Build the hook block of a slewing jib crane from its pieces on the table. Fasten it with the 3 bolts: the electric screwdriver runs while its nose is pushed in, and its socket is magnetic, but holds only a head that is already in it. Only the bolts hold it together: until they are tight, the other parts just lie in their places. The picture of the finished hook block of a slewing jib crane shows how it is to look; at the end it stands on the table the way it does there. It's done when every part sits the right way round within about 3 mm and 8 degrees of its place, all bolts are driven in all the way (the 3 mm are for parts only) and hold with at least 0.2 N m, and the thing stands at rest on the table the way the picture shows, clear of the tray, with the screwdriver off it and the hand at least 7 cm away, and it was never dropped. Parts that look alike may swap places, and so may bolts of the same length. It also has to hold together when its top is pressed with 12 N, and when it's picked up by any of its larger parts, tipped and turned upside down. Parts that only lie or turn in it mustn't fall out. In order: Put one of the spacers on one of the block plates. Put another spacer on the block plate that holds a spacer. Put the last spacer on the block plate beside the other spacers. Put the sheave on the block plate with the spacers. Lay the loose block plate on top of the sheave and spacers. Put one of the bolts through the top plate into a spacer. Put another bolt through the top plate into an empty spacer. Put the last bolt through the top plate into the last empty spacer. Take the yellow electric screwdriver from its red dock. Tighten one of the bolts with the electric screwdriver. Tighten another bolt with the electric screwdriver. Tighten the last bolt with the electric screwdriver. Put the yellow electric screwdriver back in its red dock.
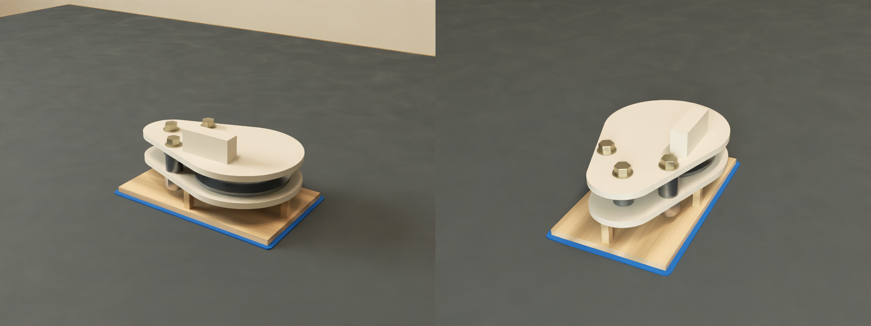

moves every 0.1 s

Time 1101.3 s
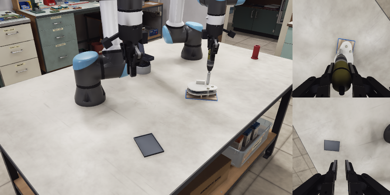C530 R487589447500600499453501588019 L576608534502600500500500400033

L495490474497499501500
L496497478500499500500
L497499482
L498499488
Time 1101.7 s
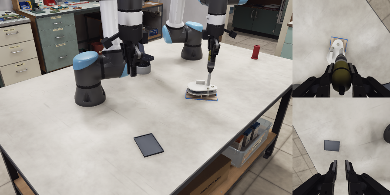C530 R487589447500600499453501588019 L574607525502600500501500400033

L499499493
hold
hold
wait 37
L500500500
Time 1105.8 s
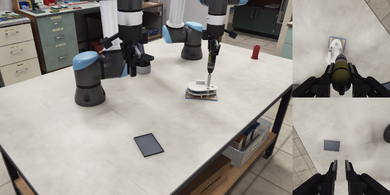C530 R487589447500600499453501588019 L574607524502600500501500400033

L500503500
L500505501500500499500
L500506501
L500506500
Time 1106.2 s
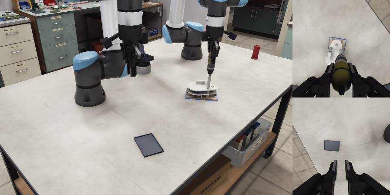C530 R487589447500600499453501588019 L574609524503600499501499400033

L500506500
L500507500
hold
L501505500
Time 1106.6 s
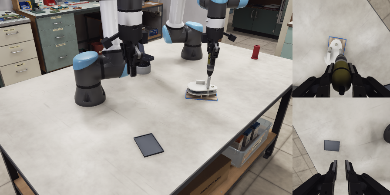C530 R487589447500600499453501588019 L574610524503600500501500400033

L500506500
hold
L500504500
L500505499
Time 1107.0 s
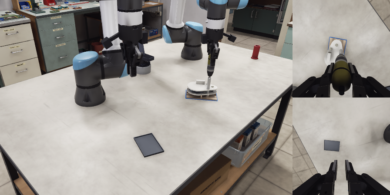C530 R487589447500600499453501588019 L574611524503600500502500400033

L500506499
hold
L500506500
hold
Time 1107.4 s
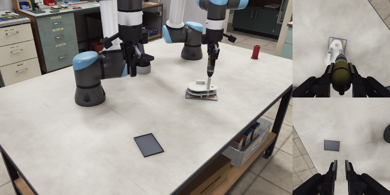C530 R487589447500600499453501588019 L574611524503600500501500400033

hold
L500507500
hold
hold
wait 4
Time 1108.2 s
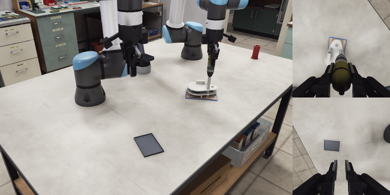C530 R487589447500600499453501588019 L574611524503600500501500400033

hold
hold
L499506500
hold
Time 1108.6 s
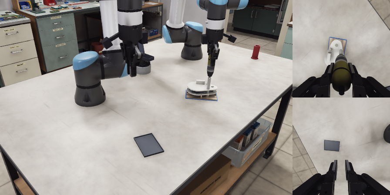C530 R487589447500600499453501588019 L574611524503600500501500400033

hold
hold
hold
hold
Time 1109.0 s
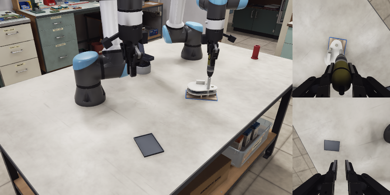C530 R487589447500600499453501588019 L574611524504600500501500400033

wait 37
L500502500
L501497500
L503491503
L507487505
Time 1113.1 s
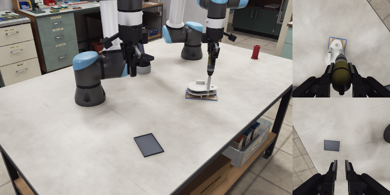C530 R487589447500600499453501588019 L574610525503600499501499400033

L512487508500500500500
L513494510
L511499509
L508500507
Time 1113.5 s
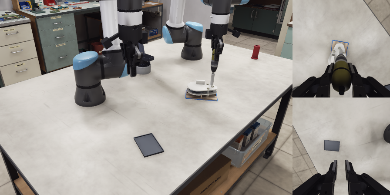C530 R487589447500600499453501588019 L579607528502600499501499400033

L505500504
hold
hold
hold
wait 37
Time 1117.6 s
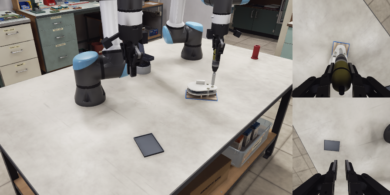C530 R487589447500600499453501588019 L581607530503600499501499400033

L500501500
L501503500500500501500
L501506501
L501506501
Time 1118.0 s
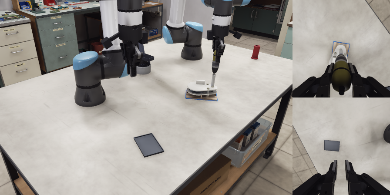C530 R487589447500600499453501588019 L581609530502600499501499400033

L500506500
L500507500
hold
L500502500
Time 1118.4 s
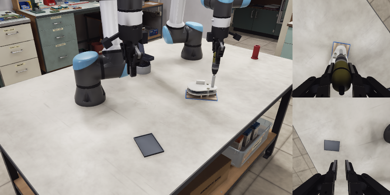C530 R487589447500600499453501588019 L581611530502600499501499400033

L500505500
L500505500
L500504500
L499505499
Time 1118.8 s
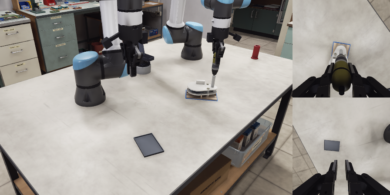C530 R487589447500600499453501588019 L581611530502600499502499400033

hold
L500506500
hold
hold
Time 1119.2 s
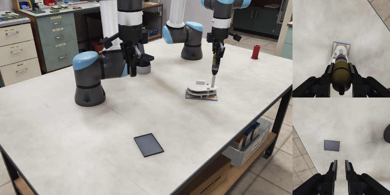C530 R487589447500600499453501588019 L581611530502600500501500400033

hold
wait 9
L499507500
hold
hold
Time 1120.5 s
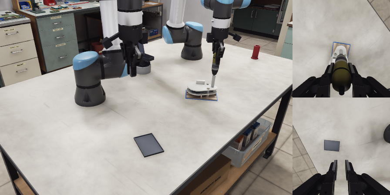C530 R487589447500600499453501588019 L581611530502600500501500400033

L500507500
hold
hold
hold
